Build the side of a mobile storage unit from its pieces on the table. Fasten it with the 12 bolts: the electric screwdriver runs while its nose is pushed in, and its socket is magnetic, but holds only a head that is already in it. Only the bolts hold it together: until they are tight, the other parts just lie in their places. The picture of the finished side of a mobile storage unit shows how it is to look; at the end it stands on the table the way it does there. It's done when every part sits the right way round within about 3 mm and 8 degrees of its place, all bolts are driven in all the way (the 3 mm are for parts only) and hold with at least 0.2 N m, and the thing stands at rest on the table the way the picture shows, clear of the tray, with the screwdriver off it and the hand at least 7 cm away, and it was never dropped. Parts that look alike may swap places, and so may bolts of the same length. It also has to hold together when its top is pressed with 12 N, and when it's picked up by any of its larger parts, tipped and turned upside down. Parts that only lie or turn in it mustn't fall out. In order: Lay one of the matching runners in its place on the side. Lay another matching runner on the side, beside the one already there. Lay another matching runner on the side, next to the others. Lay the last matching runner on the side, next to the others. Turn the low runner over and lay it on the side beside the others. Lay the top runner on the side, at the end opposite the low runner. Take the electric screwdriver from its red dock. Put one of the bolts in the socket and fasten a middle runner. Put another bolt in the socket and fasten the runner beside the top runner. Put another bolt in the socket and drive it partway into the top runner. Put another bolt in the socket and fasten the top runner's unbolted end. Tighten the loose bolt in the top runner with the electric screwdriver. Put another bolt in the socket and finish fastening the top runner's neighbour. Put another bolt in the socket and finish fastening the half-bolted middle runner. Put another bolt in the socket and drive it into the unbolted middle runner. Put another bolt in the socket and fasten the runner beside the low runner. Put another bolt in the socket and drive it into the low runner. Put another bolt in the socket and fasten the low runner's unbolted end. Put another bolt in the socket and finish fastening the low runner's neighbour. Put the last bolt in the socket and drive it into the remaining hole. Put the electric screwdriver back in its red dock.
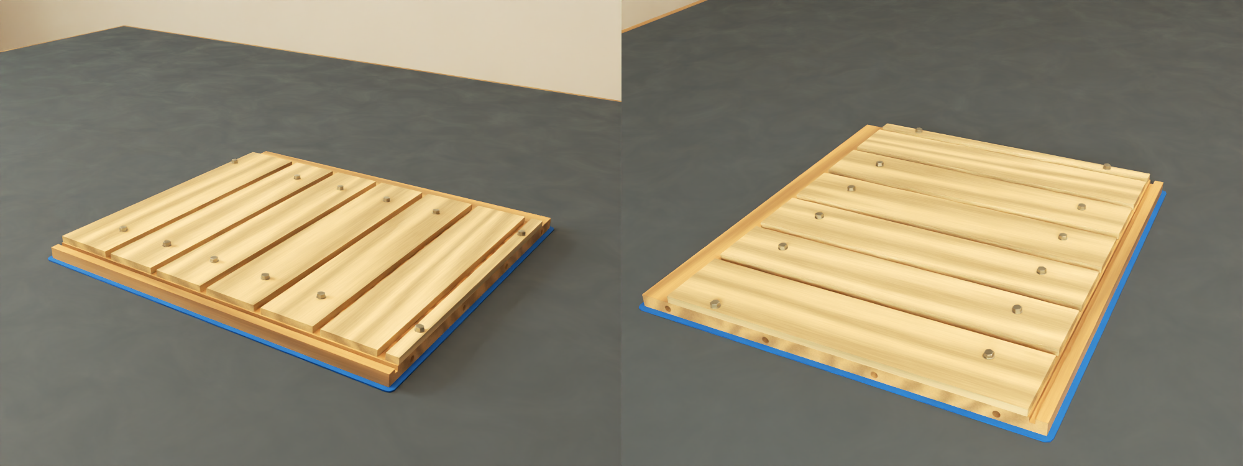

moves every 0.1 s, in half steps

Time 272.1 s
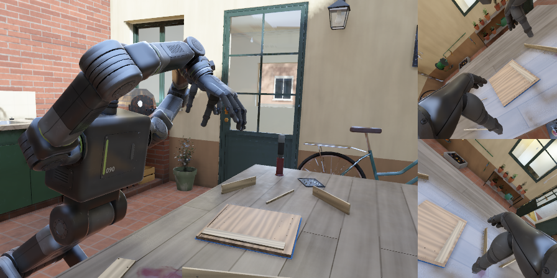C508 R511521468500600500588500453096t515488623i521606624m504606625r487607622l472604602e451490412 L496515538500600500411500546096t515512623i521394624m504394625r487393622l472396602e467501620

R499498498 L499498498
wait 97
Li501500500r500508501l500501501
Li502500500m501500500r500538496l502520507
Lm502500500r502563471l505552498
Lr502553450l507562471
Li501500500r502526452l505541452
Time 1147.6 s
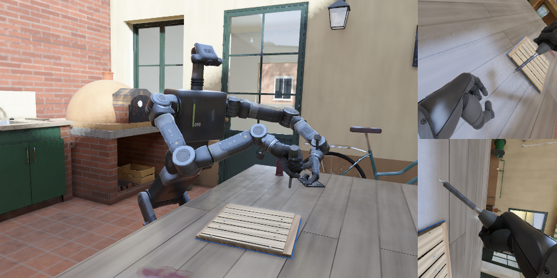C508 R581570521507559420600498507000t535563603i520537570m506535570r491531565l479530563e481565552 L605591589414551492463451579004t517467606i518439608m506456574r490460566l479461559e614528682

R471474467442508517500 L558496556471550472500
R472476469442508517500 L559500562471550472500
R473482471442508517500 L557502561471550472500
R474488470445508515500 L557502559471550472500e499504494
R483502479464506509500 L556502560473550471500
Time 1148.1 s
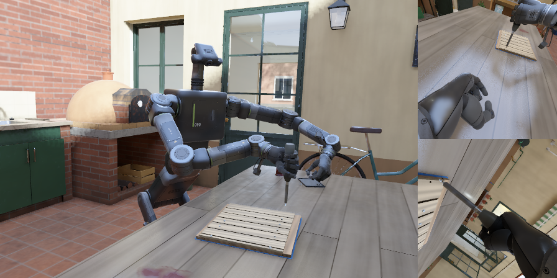C508 R575565513496515401599513498000t535563603i520537570m506535570r491531565l479530563e477564549 L620592604429569509491478597004t517467606i518439608m506457574r490460566l479461559e613530684

R492514493r499512488 L555500562473550471500
R496516502 L553498563473550471500
Rm500508487 L555494562473550471500
L555496562473550471500
L556498564471550472500
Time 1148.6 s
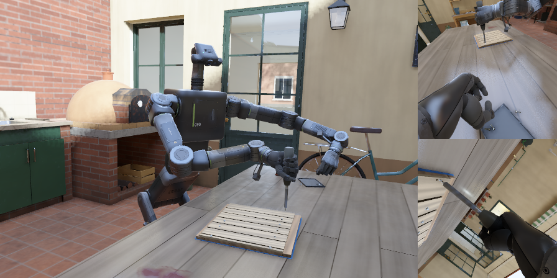C508 R574567512495509401599514496000t535563602i520537570m506535569r491531565l479530563e477565549 L638593622458590515536501593004t517467606i518439608m506457574r490460566l479461559e613531683

L556498564471550472500
L555496562473548473500e504494480
L533494540484532481500
L512494516494514492500
hold
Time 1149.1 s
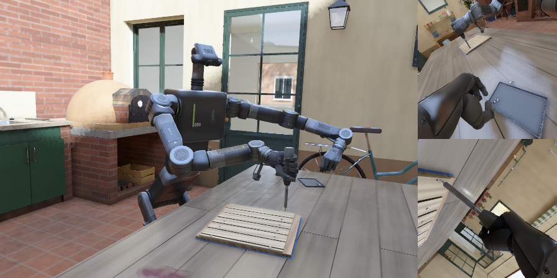C508 R574567512495509401599514496000t535563603i520537570m506535569r491531565l479530563e477565549 L648593632476597509561508579004t517467606i518439608m506457574r490460566l479461559e613530681

hold
Rm499507488
hold
hold
Rr498513489
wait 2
Rm500508487
hold
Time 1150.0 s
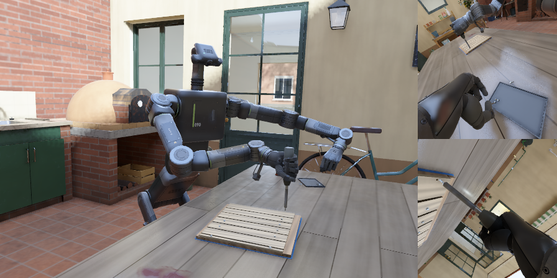C508 R574567512495509401599514496000t535563603i520537570m505535570r491531565l478530563e477565549 L648593632476597510561507579004t517467606i518439608m506457574r490460566l479461559e613530681

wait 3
Rm501507488
R495498498
R493500495
R496502495
R497504499
R496506502
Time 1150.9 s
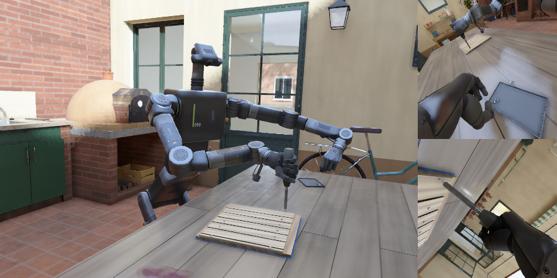C508 R574568511495509401599514496000t535563603i520537570m506535570r491531565l478530563e476566549 L648593632476597510561507579004t517467606i518439608m506457574r490460566l479461559e613530681

R496506502
R496504502
R498504501
R498504501e501496497
R496504502m500508487
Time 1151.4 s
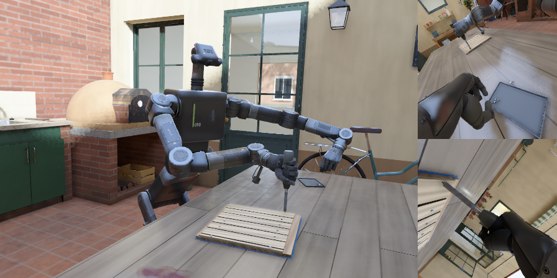C508 R574570512495509401599514496000t535563603i520537570m506535570r491531565l478530563e476566549 L648593632476597510561507579004t517467606i518439608m506457574r490460566l479461559e613530681

R496496502
R498496501
hold
Rr499513488
hold
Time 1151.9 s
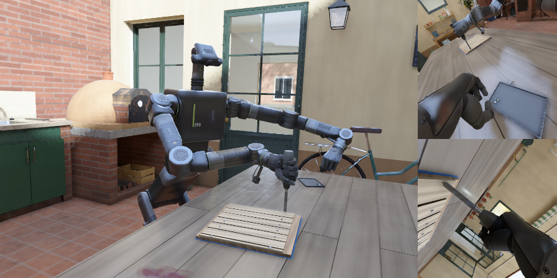C508 R574570511495509401599514496000t535563603i520537570m506535570r491531565l478530563e476566549 L648593632476597510561507579004t517467606i518439608m506457574r490460566l479461559e613530681

hold
R496498502
R498502501
R497506499
R497508499
R497508499
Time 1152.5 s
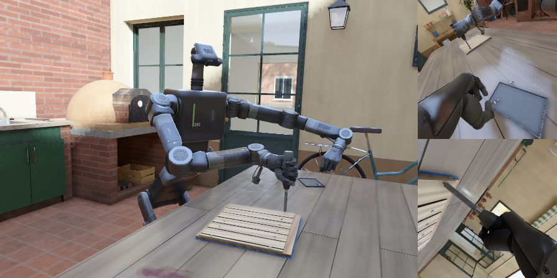C508 R574571511495510401599514496000t535563603i520537570m506535570r491531565l478530563e476566549 L648593632476597509561507579004t517467606i518439608m506457574r490460566l479461559e613530681

R497506499
R497506499
R497506499
R496506500
Rm499508488r499513489
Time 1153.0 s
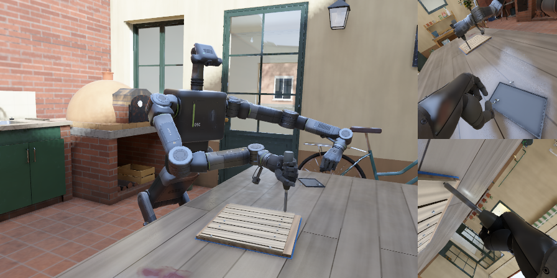C508 R574571511495510401599514497000t535563603i520537570m506535570r491531565l478530563e476566549 L648593632476597510561507579004t517467606i518439608m506457574r490460566l479461559e613530681

R496506502
hold
R496508502i502509485
Rm500507487
hold
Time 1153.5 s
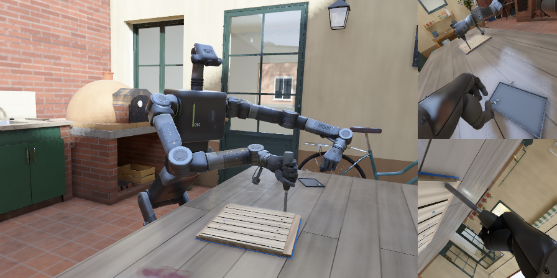C508 R574571511495510401599514497000t535563603i520537570m505535570r491531565l478530563e476566549 L648593632476597510561507579004t517467606i518439608m506457574r490460566l479461559e613530681

hold
hold
Rm501507487
R498506501
Rr498512489
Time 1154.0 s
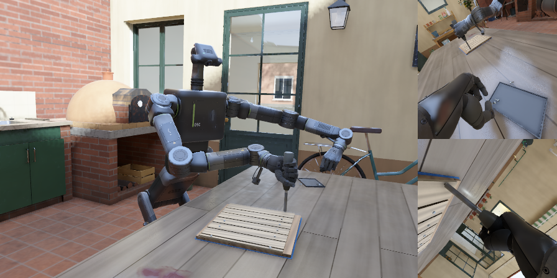C508 R574571511495510401599514497000t535563603i520537570m506535570r491531565l478530563e476566549 L648593632476597510561507579004t517467606i518439608m506457574r490460566l479461559e613530681

R496506502i501509485
Rl500511485
R496508502
hold
hold
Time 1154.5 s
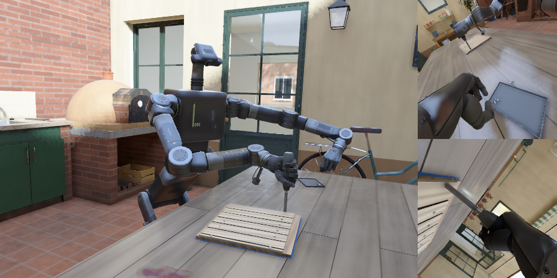C508 R574572511495510401599514497000t535563603i520537570m506535570r491531565l479530563e476566549 L648593632476597509561507579004t517467606i518439608m506457574r490460566l479461559e613530681

hold
hold
hold
Rl499511485
hold
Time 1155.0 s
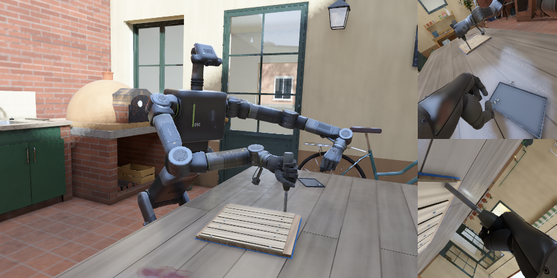C508 R574572511495510401599514497000t535563603i520537570m506535570r491531565l479530563e476566549 L648593632476597510561507579004t517467606i518439608m506457574r490460566l479461559e613530681

hold
R496508500
Rm500508488r499512488
hold
hold
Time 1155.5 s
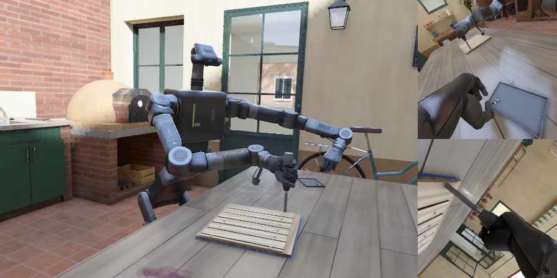C508 R574572511495510401599514497000t535563603i520537570m505535570r491531565l478530563e475566549 L648593632476597509561507579004t517467606i518439608m506457574r490460566l479461559e613530681

R498506501
hold
R496506502
hold
hold
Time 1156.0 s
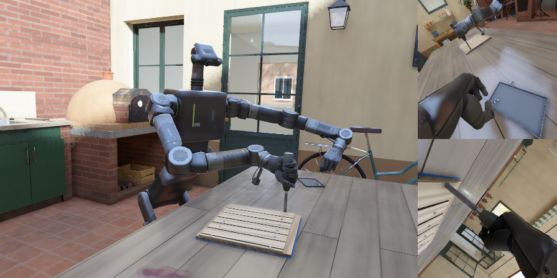C508 R574572511495510401599514497000t535563603i520537570m505535570r491531565l478530563e475566549 L648593632476597510561507579004t517467606i518439608m506457574r490460566l479461559e613530681

Rr499513489
R496508502m500507487
hold
hold
hold
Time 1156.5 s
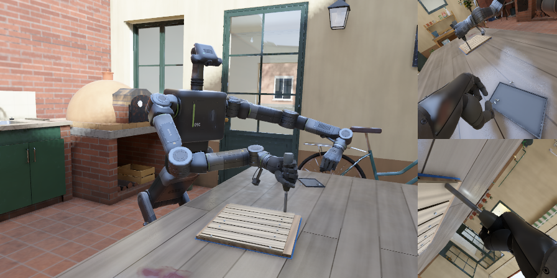C508 R574572511495510401599514497000t535563603i520537570m505535570r491531565l478530563e475566550 L648593632476597510561507579004t517467606i518439608m506457574r490460566l479461559e613530681

hold
hold
hold
hold
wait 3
R496498502
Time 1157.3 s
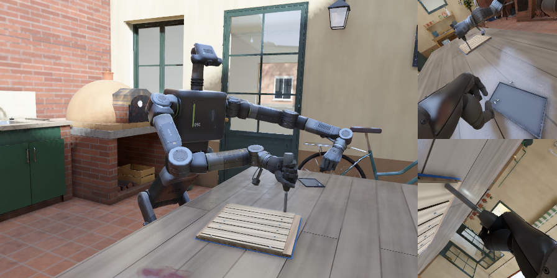C508 R574572511495510401599514497000t535563603i520537570m505535570r491531565l478530563e475566550 L648593632476597510561507579004t517467606i518439608m506457574r490460566l479461559e613530681

R496488506i502509485
R497474508
R499458507
R499456507l500512485
R496478502
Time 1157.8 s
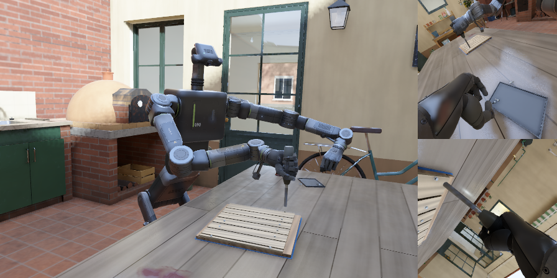C508 R574566512495509401599514496000t535563602i520537570m505535570r491531565l479530563e476565549 L648593632476597509561507579004t517467606i518439608m506457574r490460566l479461559e613530681

R497494499r498512488
hold
Rl499511485
hold
Ri501509485
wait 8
Ri501509484
hold
Rr499513489
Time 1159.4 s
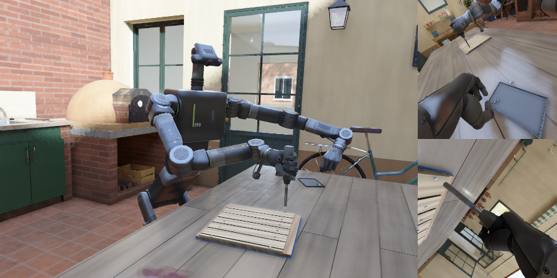C508 R574566512495509401599514496000t535563603i520537570m506535570r491531565l478530563e477565549 L648593632476597510561507579004t517467606i518439608m506457574r490460566l479461559e613530681

hold
hold
hold
hold
hold
hold
hold
hold
hold
hold
hold
Rl499511485
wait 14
Rr498512488
hold
hold
hold
hold
hold
hold
hold
hold
Rr499513489
Ri502509485
hold
hold
hold
hold
hold
Rm501508488
hold
hold
hold
hold
Ri501509484
Rm500507488
Rl500512485
hold
hold
hold
hold
hold
Rm499507487l499511485
hold
hold
hold
hold
hold
hold
Rm500508488
hold
hold
hold
Rm501507487
hold
hold
hold
hold
hold
hold
hold
hold
Rm500508487l499511486
hold
hold
hold
hold
Rr498512489
hold
hold
hold
Rm499507487
Rl499511485 Le502490495
Le505482491
Le505480491
Le504482489
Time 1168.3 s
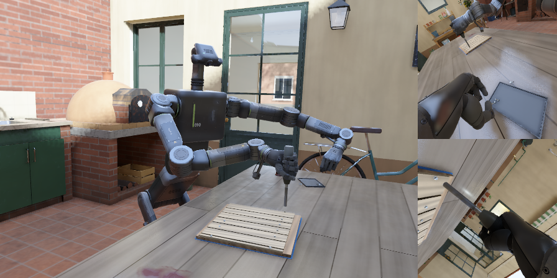C508 R574566512495509401599514496000t535563603i520537570m505535570r491531565l478530563e477565549 L648593632476597510561507579004t517467606i518439608m506457574r490460566l479461559e614527680

hold
Rm500508488 Le503484488
hold
Le502482486
hold
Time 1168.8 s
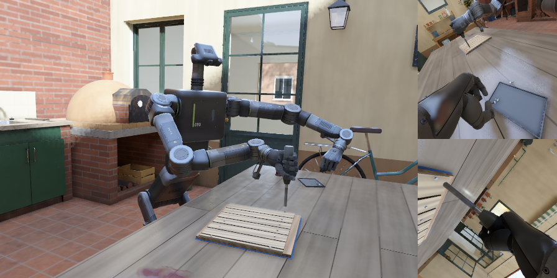C508 R574566512495509401599514496000t535563603i520537570m505535570r491531565l478530563e476565549 L648593632476597510561507579004t517467606i518439608m506457574r490460566l479461559e614523678

Rm501507487
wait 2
Ri501509485
hold
Rr499512488
hold
L492498502500508500500
Rl500511485 L473504504500530500500
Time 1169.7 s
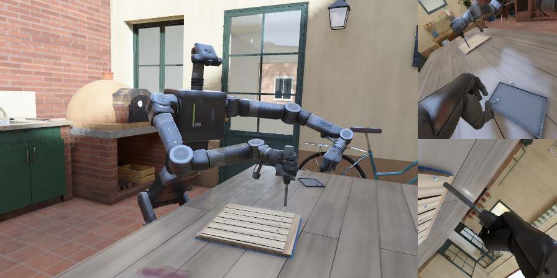C508 R574566512495509401599514496000t535563602i520537570m506535570r491531565l478530563e476564549 L648593632476597510563508578004t517467606i518439608m506457574r490460566l479461559e615522677

L458510505500552500500e500514482
L451512504500562500500
Rm500508488r499513489 L451512504500564500500
L453510505500564500500
L455512508500562500500
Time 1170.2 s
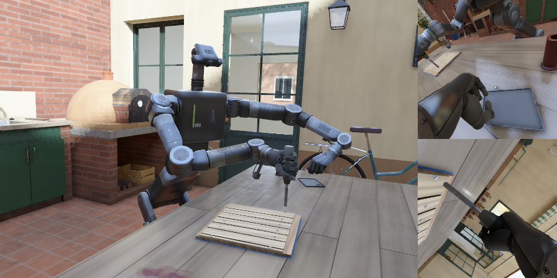C508 R574566512495509401599514496000t535563602i520537570m506535570r491531565l479530563e477565548 L638597633483597519591508541004t517467606i518439608m506457574r490460566l479461559e615523673

L459512507500562500500e498494479
L462510503500562500500
L461508501500564500500
Rl499511485 L462506503500562500500
L466504503500562500500e499486485
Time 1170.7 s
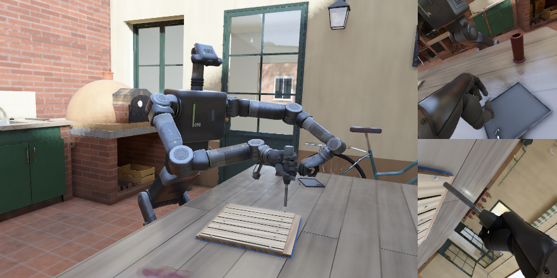C508 R574566512495509401599514496000t535563602i520537570m506535570r491531565l479530563e477565549 L628600635498597525597507479004t517467606i518439608m506457574r490460566l479461559e615522670

Rm499507487 L470502503500562500500
L473502504500562500500
L475504503500562500500
L478504504500562500500
L481502502500562500500e499486489
